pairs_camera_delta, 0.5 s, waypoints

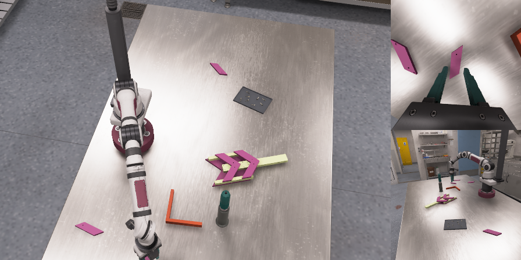R -152 437 1512, -1 60 80, 79 -48 37, 39. Camera 1514, 1 -60 -80

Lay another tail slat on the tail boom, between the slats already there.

position x=+0 y=+8 z=+6 rotation rx=-0.2 ry=+0.2 rz=+0.2
